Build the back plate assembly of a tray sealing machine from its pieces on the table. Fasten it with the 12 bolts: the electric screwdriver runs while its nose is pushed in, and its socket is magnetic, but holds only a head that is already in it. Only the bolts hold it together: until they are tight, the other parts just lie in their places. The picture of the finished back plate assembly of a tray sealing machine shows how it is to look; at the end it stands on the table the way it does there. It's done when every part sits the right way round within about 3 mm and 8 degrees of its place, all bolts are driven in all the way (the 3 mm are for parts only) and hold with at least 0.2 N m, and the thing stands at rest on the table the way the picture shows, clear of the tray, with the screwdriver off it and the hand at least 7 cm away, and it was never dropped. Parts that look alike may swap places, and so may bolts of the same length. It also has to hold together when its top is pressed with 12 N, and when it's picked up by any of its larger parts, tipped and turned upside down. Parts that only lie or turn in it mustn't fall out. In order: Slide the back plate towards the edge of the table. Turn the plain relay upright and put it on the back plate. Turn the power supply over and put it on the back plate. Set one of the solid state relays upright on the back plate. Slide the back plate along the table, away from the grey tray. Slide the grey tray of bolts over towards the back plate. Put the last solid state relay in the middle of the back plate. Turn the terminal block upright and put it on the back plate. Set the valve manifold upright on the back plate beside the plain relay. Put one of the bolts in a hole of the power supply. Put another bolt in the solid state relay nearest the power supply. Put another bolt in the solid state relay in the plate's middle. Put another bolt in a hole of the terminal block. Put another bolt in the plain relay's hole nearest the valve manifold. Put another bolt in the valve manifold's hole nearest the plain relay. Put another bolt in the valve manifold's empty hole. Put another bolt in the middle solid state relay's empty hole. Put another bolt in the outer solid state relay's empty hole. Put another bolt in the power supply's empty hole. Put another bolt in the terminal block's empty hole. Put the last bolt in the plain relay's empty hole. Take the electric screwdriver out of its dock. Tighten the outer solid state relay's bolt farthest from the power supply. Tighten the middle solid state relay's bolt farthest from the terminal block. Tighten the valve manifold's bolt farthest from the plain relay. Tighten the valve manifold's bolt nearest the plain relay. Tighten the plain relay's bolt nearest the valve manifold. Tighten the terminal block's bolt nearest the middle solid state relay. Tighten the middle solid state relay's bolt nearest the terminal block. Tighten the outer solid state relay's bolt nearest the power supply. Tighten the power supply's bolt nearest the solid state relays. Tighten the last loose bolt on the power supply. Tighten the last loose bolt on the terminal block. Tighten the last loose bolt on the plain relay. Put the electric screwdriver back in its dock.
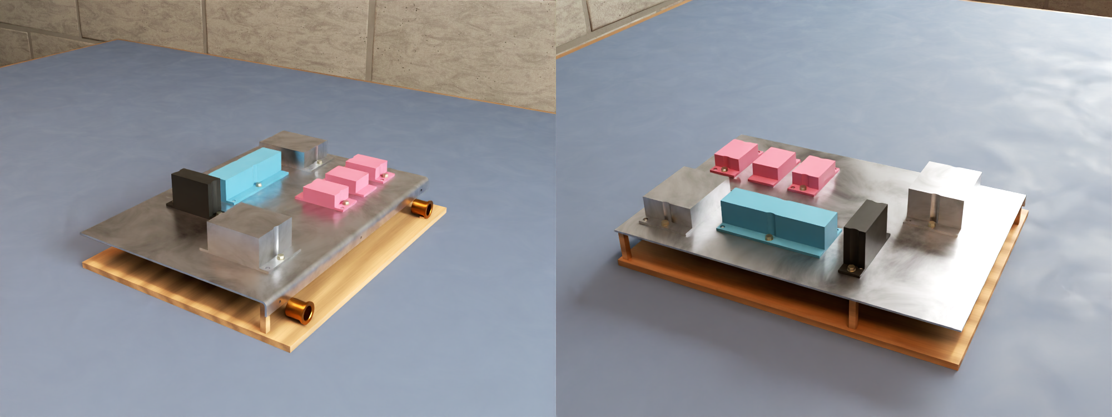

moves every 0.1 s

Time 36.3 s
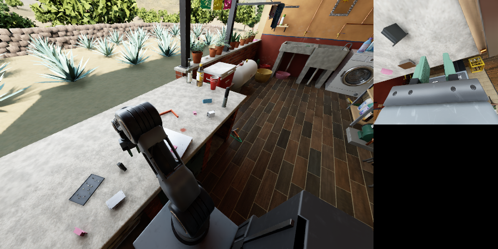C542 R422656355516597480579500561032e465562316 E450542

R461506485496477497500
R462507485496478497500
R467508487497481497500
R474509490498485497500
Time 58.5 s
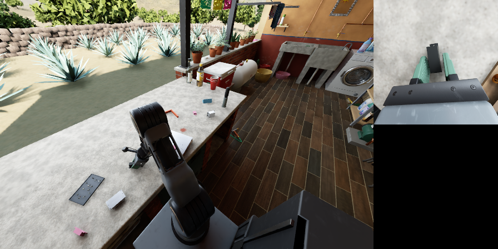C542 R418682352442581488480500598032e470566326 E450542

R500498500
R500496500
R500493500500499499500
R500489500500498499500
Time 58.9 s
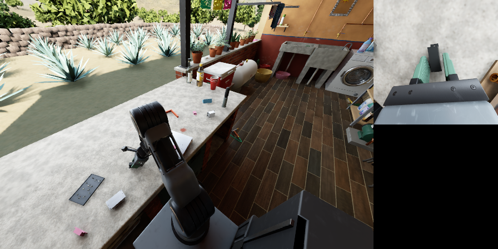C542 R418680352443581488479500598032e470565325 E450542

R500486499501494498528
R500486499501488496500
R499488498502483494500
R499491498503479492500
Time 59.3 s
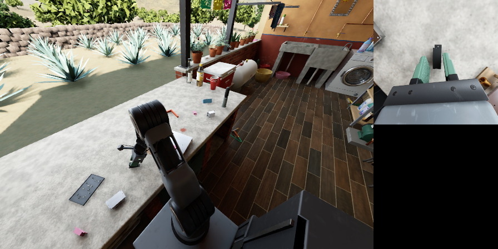C542 R418674351452585479460500592034e472562322 E450542

R500493498504476491500
R501495499505475491500
R501495499506475492500
R500495499507475492500
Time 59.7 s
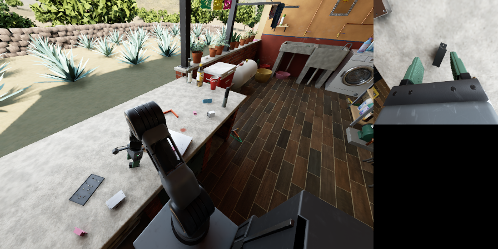C542 R418672351470591472432500574060e469563321 E450542

R499497500508475493500
R499501500509475494500
R500505500509475495500
R499508501509475496500
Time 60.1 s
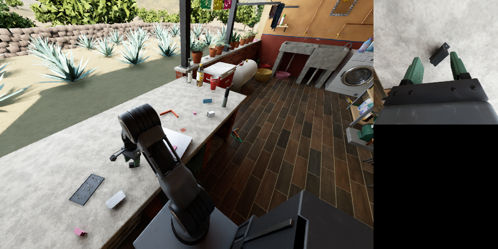C542 R418672351491597478408500539060e465564319 E450542

R499510501509475497500
R499511501510475497500
R499511501510476498500
R498511502510477499500
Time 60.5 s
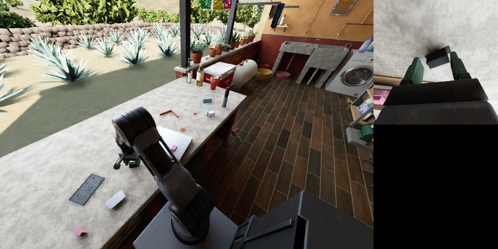C542 R417677351500600491400500502060e461566317 E450542

R498511502508480500500
R499510500506484501500
R500508500504490501500
R499505500502495500500
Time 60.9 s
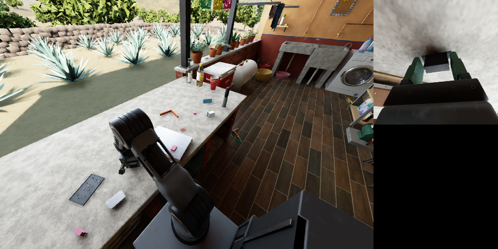C542 R417681352500600499402500481060e459567316 E450542

R499503500
hold
R500501500500501501460
R500500500500500501460
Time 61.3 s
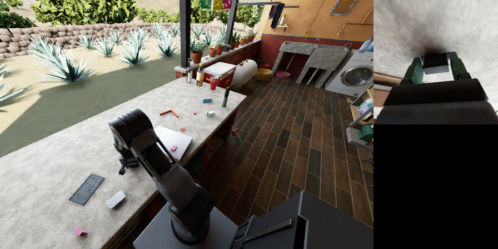C542 R416682351500600499402500481060e459567317 E450542

R500500500500500500460
hold
R500500500500500500460
R500500500500500500460
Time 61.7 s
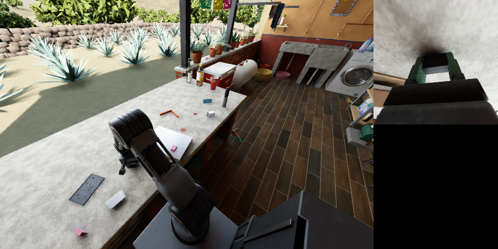C542 R416682351500600499402500481046e459567317 E450542

R501500500500500500490
R500500500500500500490
R500499501500500500490
R500497501
R502493502500503500500
R505490506500507500500
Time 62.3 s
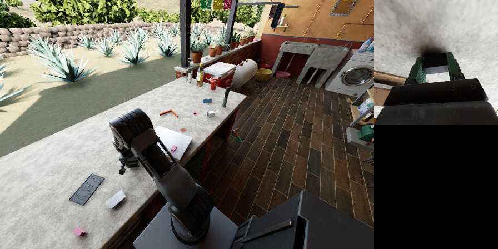C542 R417681352500600499402500481046e460567316 E450542

R508488513500512500500
R511488519500518500500
R513489523500522500500
R515490525500525500500
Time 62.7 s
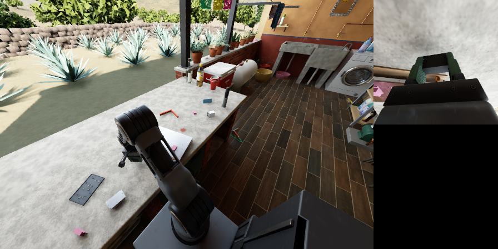C542 R420676358500600499400500503046e464565318 E450542

R516491527500526499500
R516491527500527499500
R516492527500527500500
R516491527501526500500
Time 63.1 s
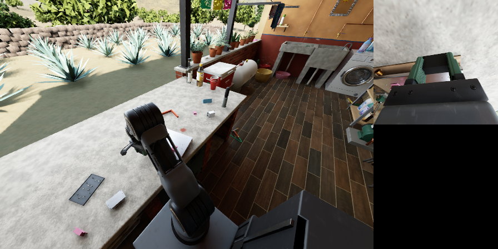C542 R428671371500600499411500546046e468565323 E450542

R516491527501526500500
R516491526500527500500
R517492527500527500500
R517494527500526500500
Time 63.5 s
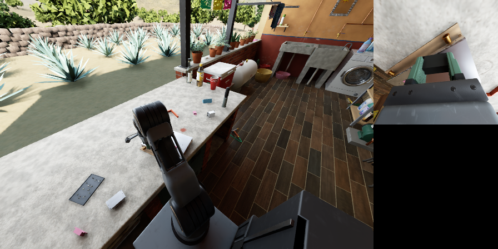C542 R435668383500600500437500578046e472566327 E450542

R516497526500526500500
R516498526500527500500
R517498526500527499500
R517498527500527499500
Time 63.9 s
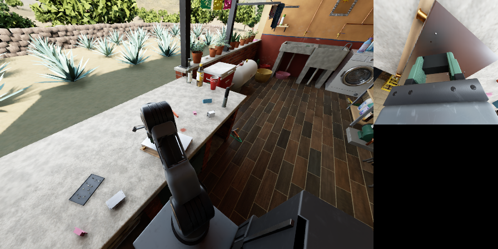C542 R442666395500600499473500596046e476569333 E450542

R516499527500526500500
R516499527501526500500
R516499526501526500500
R515499526500526500500
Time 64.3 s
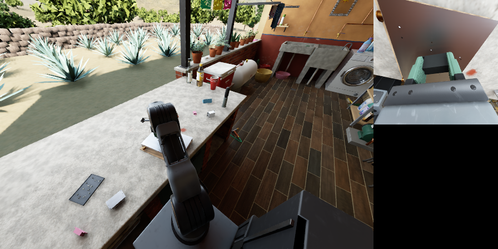C542 R449666406500600500513500599046e479575338 E450542

R514501523500523500500
R511503518500518500500
R507503513500512500500
R504503508500507500500
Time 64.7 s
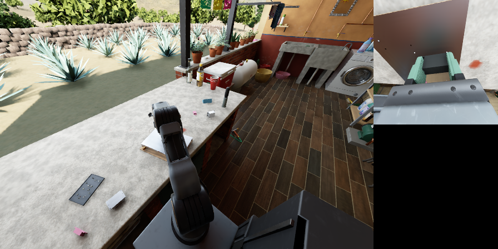C542 R454667415500600499540501592046e480581343 E450542

R502503503
hold
hold
hold
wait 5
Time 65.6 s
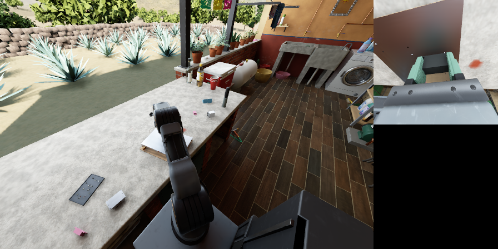C542 R454668415500600499542501591046e481581344 E450542

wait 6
R501501499
R503503498501500500500
R504504498
R503504499
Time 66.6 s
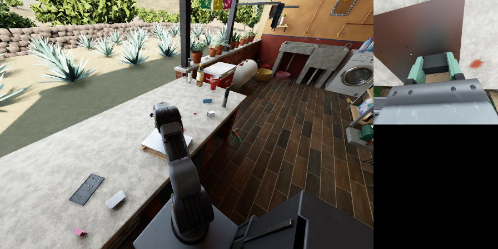C542 R455669415500600500542500591046e481581343 E450542

R503504499
R502505499
R502505499
R501505499
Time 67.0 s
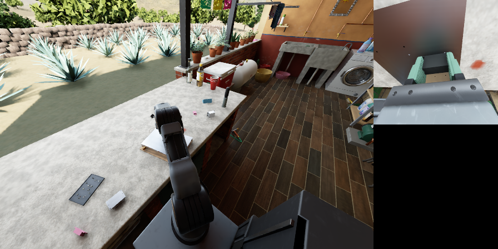C542 R456671414500600500542500591046e481581344 E450542

hold
R500502500
R500503500
R500503500
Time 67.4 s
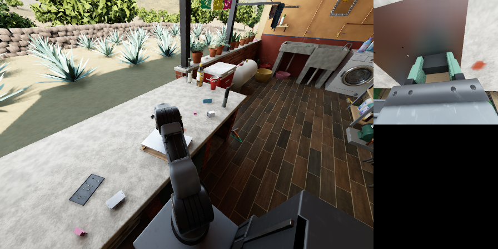C542 R457672414500600500542500591046e481582344 E450542

R500500500
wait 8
R500500500
R500501500500499500500
R500503499500498500500
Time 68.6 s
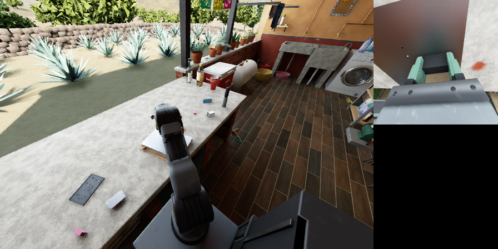C542 R457672414500600500541500591046e481582344 E450542

R500503499500498500500
R501503500
R501503500500500500500
R501503501500501500500
R500503501500502500500
